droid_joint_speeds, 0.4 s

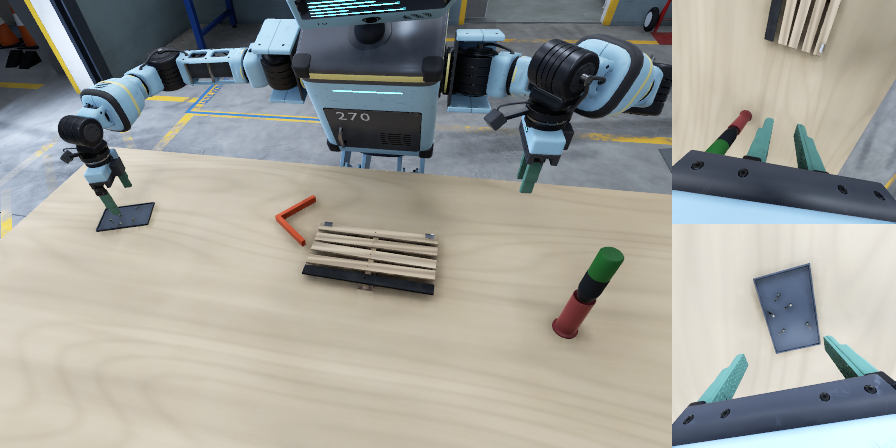R joints 106 90 -78 82 91 -86 -117, 407 -652 93, 0 1 -100, -94 -34 0, 106. L joints 134 66 -76 113 106 -112 -37, 431 342 283, 1 0 -100, -100 -3 -1, 30. Torso joints 353. Base. Camera 1065 166 767, -68 -21 -70, -23 97 -7

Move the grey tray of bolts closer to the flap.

[-0.02, 0.01, 0.01, -0.15, 0.02, 0.00, -0.18, 0.04, 0.00, 0.00, 0.00, 0.00, 0.00, 0.00, 0.00, 0.73, 0.000, 0.000, 0.000, 0.000]
